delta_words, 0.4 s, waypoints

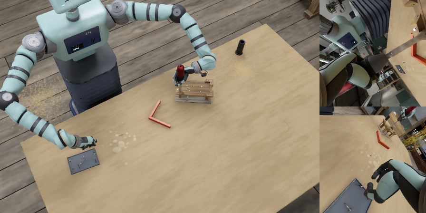R -352 1419 621, 0 100 -7, 90 3 44, 5, tips 15 27 90, 15 53 91, 5 36 62. L 86 1282 910, -45 33 -83, 88 3 -47, 0, tips 12 -34 102, 17 -39 103, 5 -35 101. Base. Camera 1492, 0 86 52, 100 0 0

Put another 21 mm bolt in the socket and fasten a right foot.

R left 33 down 35 near 44 tipaway 3 cw 8t500501500i500499500m500500500 L down 2 tipaway 0t502477489i498519488m499503498 B500500500
